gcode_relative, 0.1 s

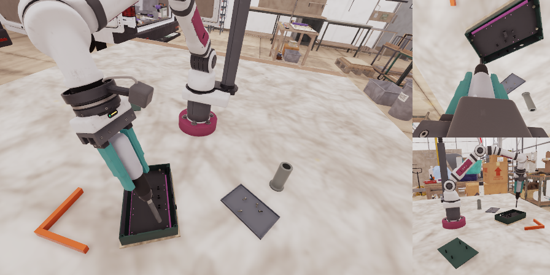R 493 1 971, 3 30 -95, -99 12 0, 34. Camera 697 155 1258, -78 -12 -62, -23 97 10

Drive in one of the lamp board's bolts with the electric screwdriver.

G91 G1 X0.3 Y1.6 Z2.3 A-1.4 B0.2 C-0.2 S0.0
